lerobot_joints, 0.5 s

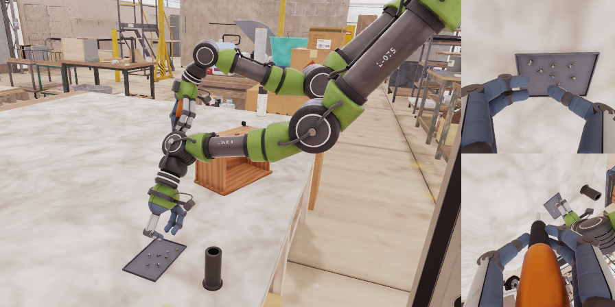R joints -20 38 71 -8 -78 -116, 704 56 279, 1 49 -87, -81 52 28, 19, tips 0 -18 145, 12 19 146, -12 17 146. L joints -2 28 50 -41 -76 -88, 632 270 48, 0 0 -100, 17 99 0, 24, tips 0 21 130, 12 -20 131, -12 -20 131. Torso joints 713. Base. Camera 247 913 565, 30 -89 -35, -94 -33 4
{"right_j1.pos": -19.9, "right_j2.pos": 38.0, "right_j3.pos": 70.5, "right_j4.pos": -8.3, "right_j5.pos": -77.9, "right_j6.pos": -115.8, "right_grip.pos": 15, "right_thumb_x.pos": 0.0, "right_thumb_y.pos": -18.5, "right_thumb_z.pos": 144.7, "right_index_x.pos": 11.5, "right_index_y.pos": 18.5, "right_index_z.pos": 146.0, "right_middle_x.pos": -11.5, "right_middle_y.pos": 16.9, "right_middle_z.pos": 146.5, "left_j1.pos": -2.1, "left_j2.pos": 28.0, "left_j3.pos": 50.0, "left_j4.pos": -41.1, "left_j5.pos": -75.7, "left_j6.pos": -88.0, "left_grip.pos": 19, "left_thumb_x.pos": 0.0, "left_thumb_y.pos": 21.2, "left_thumb_z.pos": 129.7, "left_index_x.pos": 11.5, "left_index_y.pos": -19.9, "left_index_z.pos": 130.7, "left_middle_x.pos": -11.5, "left_middle_y.pos": -19.6, "left_middle_z.pos": 131.1, "t1.pos": 713.2, "forward.pos": 0.0, "left.pos": 0.0, "turn_left.pos": 0.0}

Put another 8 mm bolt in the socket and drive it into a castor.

{"right_j1.pos": -20.0, "right_j2.pos": 38.1, "right_j3.pos": 71.0, "right_j4.pos": -8.3, "right_j5.pos": -78.4, "right_j6.pos": -115.8, "right_grip.pos": 3, "right_thumb_x.pos": 0.0, "right_thumb_y.pos": 1.6, "right_thumb_z.pos": 135.7, "right_index_x.pos": 11.5, "right_index_y.pos": 1.8, "right_index_z.pos": 139.2, "right_middle_x.pos": -11.5, "right_middle_y.pos": 0.6, "right_middle_z.pos": 140.2, "left_j1.pos": -2.2, "left_j2.pos": 27.8, "left_j3.pos": 50.8, "left_j4.pos": -41.0, "left_j5.pos": -76.1, "left_j6.pos": -88.4, "left_grip.pos": 19, "left_thumb_x.pos": 0.0, "left_thumb_y.pos": 20.7, "left_thumb_z.pos": 129.7, "left_index_x.pos": 11.5, "left_index_y.pos": -19.4, "left_index_z.pos": 130.8, "left_middle_x.pos": -11.5, "left_middle_y.pos": -19.7, "left_middle_z.pos": 131.0, "t1.pos": 687.5, "forward.pos": 0.0, "left.pos": 0.0, "turn_left.pos": 0.0}
